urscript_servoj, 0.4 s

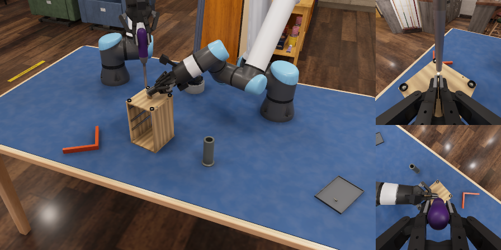R joints 31 -5 90 105 88 -6, 442 -22 428, 27 21 -94, 60 -80 0, 31. L joints 20 6 139 197 57 157, 430 1 227, 43 -75 -50, -86 -50 0, 2. Camera 1363 506 845, -75 -30 -59, -37 93 0
servoj([0.5430, -0.0852, 1.5754, 1.8406, 1.5300, -0.0998]) # right
rq_move(162) # right
servoj([0.3506, 0.0965, 2.4185, 3.4357, 0.9879, 2.7462]) # left
rq_move(249) # left

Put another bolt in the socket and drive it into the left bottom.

servoj([0.5602, -0.0814, 1.5943, 1.8645, 1.5674, 0.0024]) # right
rq_move(190) # right
rq_move(254) # left
